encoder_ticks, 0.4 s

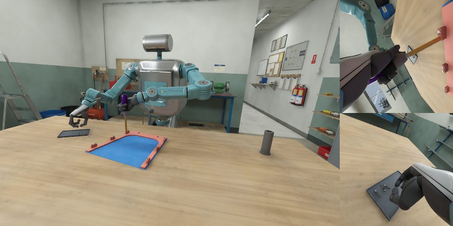R joints 41 25 -29 90 15 -70 58, 626 -226 32, 14 26 -96, 91 -42 2, 0, tips 17 37 106, 19 57 108, 6 44 74. L joints 75 38 -85 107 39 -18 -48, 567 1 153, 87 -31 -38, 36 93 6, 0, tips 66 -95 79, 21 -30 76, 5 -27 63. Torso joints 250. Base. Camera 1187 598 353, -89 -40 -24, -42 91 4
2514,2335,1714,3067,2219,1255,2713,0,17,37,106,19,57,108,6,44,74,2901,2481,1077,3261,2487,1848,1505,0,66,-95,79,21,-30,76,5,-27,63,250,0,0,2048

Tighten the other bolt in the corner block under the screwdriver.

2514,2335,1714,3066,2219,1255,2713,0,17,37,107,18,57,108,6,43,74,2888,2481,1082,3257,2475,1854,1504,0,65,-95,80,22,-30,67,6,-32,57,250,0,0,2048
